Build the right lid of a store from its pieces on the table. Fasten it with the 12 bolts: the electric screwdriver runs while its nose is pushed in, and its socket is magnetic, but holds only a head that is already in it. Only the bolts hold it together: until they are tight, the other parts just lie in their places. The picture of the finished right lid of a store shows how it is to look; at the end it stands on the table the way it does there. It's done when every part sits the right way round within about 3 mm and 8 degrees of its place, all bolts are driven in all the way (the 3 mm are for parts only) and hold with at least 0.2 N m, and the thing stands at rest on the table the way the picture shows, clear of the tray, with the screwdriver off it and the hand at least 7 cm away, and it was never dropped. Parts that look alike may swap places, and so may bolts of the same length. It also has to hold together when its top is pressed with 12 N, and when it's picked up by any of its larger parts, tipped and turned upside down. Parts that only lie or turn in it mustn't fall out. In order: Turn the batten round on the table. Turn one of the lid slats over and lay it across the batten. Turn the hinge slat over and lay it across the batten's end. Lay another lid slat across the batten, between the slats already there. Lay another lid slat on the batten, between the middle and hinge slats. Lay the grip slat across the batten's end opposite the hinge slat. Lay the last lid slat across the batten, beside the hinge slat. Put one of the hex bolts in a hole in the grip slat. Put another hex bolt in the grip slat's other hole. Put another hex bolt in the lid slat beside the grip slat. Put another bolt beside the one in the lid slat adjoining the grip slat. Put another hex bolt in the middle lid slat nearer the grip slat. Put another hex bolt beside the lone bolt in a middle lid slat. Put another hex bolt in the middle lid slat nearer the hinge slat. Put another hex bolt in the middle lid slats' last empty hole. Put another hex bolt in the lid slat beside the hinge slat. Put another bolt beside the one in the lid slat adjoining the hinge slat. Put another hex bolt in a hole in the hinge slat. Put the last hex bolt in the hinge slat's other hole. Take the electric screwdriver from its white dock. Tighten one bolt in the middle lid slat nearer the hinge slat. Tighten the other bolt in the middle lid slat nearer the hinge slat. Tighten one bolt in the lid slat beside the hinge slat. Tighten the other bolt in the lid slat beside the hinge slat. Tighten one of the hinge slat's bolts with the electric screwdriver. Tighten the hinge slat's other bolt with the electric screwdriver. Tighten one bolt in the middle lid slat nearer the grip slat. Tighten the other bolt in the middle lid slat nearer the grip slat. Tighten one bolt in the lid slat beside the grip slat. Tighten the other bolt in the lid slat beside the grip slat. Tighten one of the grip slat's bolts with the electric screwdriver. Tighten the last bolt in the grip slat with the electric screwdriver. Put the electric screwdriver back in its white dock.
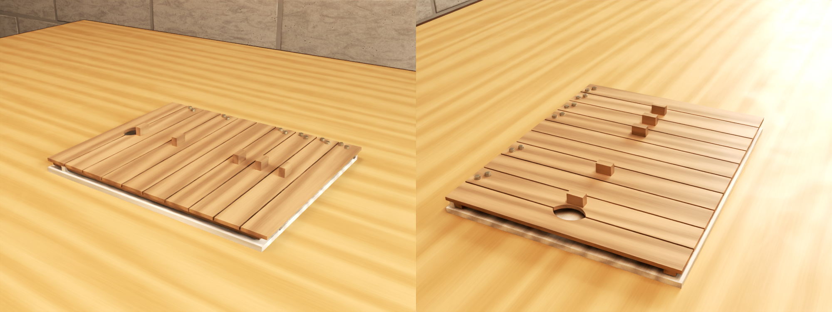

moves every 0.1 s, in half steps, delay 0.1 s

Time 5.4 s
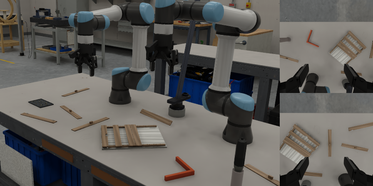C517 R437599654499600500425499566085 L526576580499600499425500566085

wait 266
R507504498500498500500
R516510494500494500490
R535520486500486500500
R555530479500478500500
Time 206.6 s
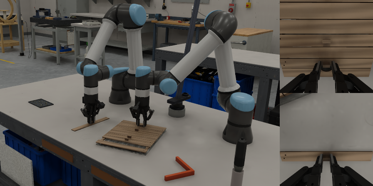C517 R441668670499600500435500424016 L509664654500600501407500538028

hold
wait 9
R498494499 L500494500
R498484499 L500482500
R501466498 L501464496
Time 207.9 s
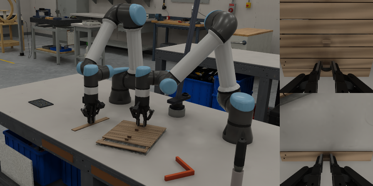C517 R441668670500600500436500424016 L509664654500600501407500538028

R503452495500502500500 L504448491
R512446485500510500500 L516440477500502500500
R522448471500518500500 L530440464500504500500
R537456452502526501500 L542442449500506500500
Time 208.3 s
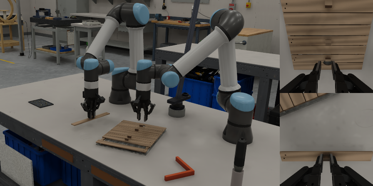C517 R442658668499600500433499426016 L511654652500600501408500538028

R548466436500534500500 L550446436500508500500
R551476431500538500500 L552450433501508498500
R552480427498540499500 L554452434499508498500
R554484425499540498500 L555452432499508498500
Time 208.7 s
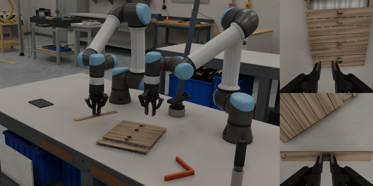C517 R451651656498600500417499444016 L521642639499600501410499543028

R554488425499538498500 L555454430498508499500
R553492425498538499500 L557458430498508499500
R554496425498540499500 L557458430499508498500
R554500427498540499500 L557458430499508498500
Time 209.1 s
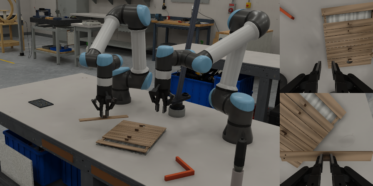C517 R464647637498600500403498474016 L535631622498600500413498549028

R554500427498540499500 L558460428499508498500
R554504425498540499500 L560462427501508498500
R554508427498540499500 L560464429501508498500
R556514426498540499500 L561464425499508498500
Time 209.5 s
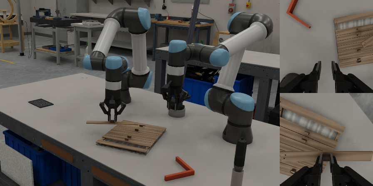C517 R474648623498600500400498501016 L546623609499600500416499553028

R553516429498538499500 L558468426499508498500
R545522437498534499500 L559470424499508498500
R535526451498528499500 L561470425499508498500
R523532469499518498500 L561472425499508498500
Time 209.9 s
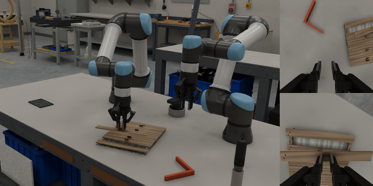C517 R487652607498600500405498532016 L561615591499600500419499559028

R508534486498508499500 L558474426498510499500
R501528496498502499500 L556478428498508499500
R500518500 L552482435499508498500
R500510500 L541486446
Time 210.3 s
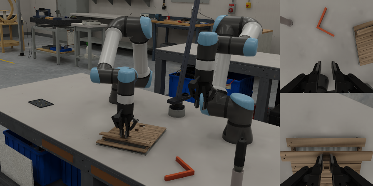C517 R489658604498600499407499537016 L572610577499600499423500564028

R500504500 L528490464499504498500
L515496481
hold
hold
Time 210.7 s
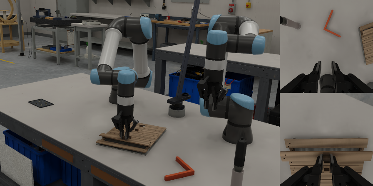C517 R489659604499600499407499537016 L578608569500600499425501566028

hold
hold
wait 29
R500504500
R500508500
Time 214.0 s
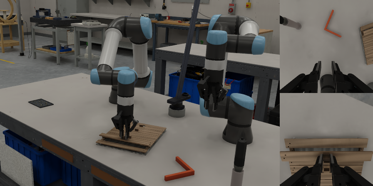C517 R489659604498600499407499537016 L578608569500600498425501566028

R500512500502502499500
R498514499
R498516501501500498500
R498516501501500498500
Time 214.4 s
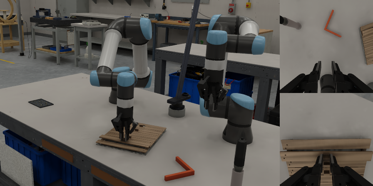C517 R489662604499600500407499538016 L578608569500600498425501566028

R500512500
R500508500
R500504500
hold
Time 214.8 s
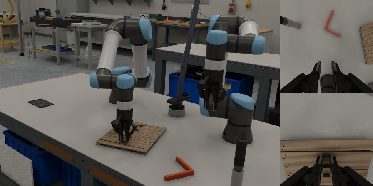C517 R488664604500600500407500538016 L578608569500600498425501566028

R500502500
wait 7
R501500498
hold
hold
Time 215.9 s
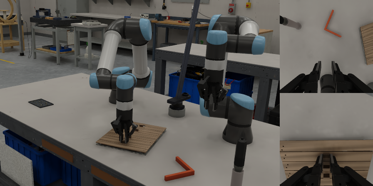C517 R488664604500600500408500538016 L578608569500600498425501566028

R502500501
hold
hold
R500502500
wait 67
R500502500500500500515
R500502500500500500511
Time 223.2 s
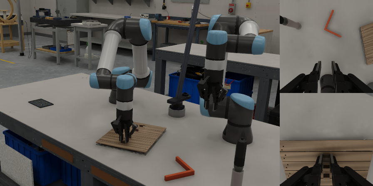C517 R488664604500600500407500538017 L578608569500600498425501566028

hold
hold
R500494500
R500484500
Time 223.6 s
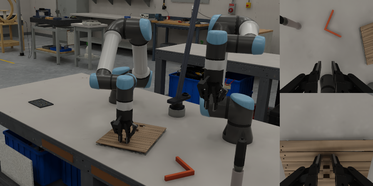C517 R488665604500600500407500538027 L578608569500600498425501566028

R498470501
R494456507
R483450518500500500483
R467456533
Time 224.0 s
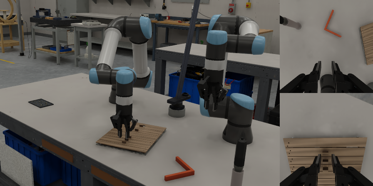C517 R487656606500600500407500538022 L578608569500600498425501566028

R451466547500498500500
R440474557
R433482561502498501500
R430486564502498501500
